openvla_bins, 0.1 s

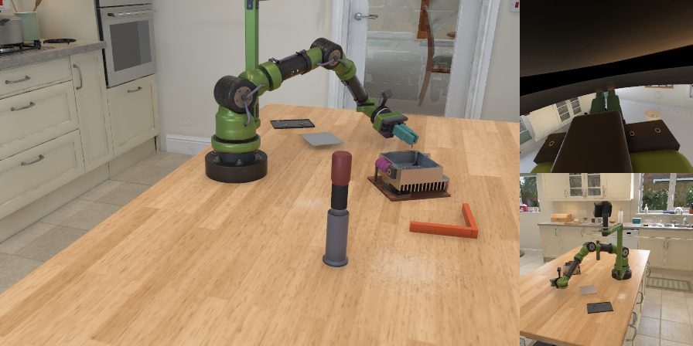R 459 -103 1482, 49 56 -67, 86 -18 48, 8. Camera 485, 0 -93 -36

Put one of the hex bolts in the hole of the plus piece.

128 128 129 128 128 128 0
